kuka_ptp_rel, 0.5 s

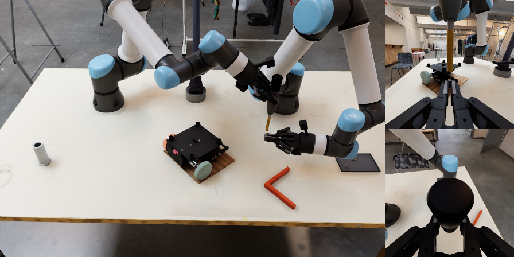R joints 43 22 93 160 62 -26, 431 261 311, 14 77 -63, 98 -18 0, 33. L joints -32 26 119 53 42 -2, 436 284 128, -17 -99 3, -99 17 0, 5. Camera 1334 13 937, -76 -2 -65, -2 100 0

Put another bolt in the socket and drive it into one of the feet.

R: GRIP(23.2)
L: GRIP(6.1)
